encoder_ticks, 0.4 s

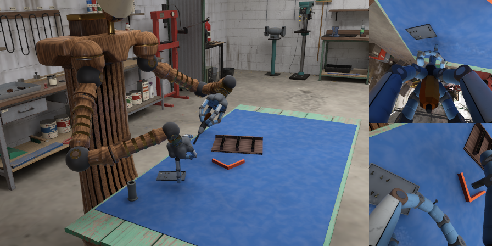R joints 65 51 -94 118 83 -78 40, 522 -72 110, -11 63 -77, 98 17 0, 0, tips 0 -6 162, 125 0 173, 0 7 162, -130 0 170. L joints 65 58 -81 117 105 -79 -83, 553 106 257, -14 -77 -62, 60 43 -67, 25, tips 0 21 179, 22 0 178, 0 -23 179, -21 0 178. Torso joints 318. Base. Camera 1338 -1448 866, -48 81 -33, 87 50 -3
2793,2624,976,3394,2994,1157,2505,0,0,-6,162,125,0,173,0,7,162,-130,0,170,2786,2708,1127,3374,3243,1150,1099,25,0,21,179,22,0,178,0,-23,179,-21,0,178,318,0,0,2048

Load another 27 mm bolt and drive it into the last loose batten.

2791,2625,978,3395,2995,1157,2505,0,0,-4,160,129,0,171,0,3,159,-136,0,166,2779,2685,1098,3391,3207,1181,1103,10,3,-6,162,-9,1,158,-1,14,154,8,-1,159,318,0,0,2048
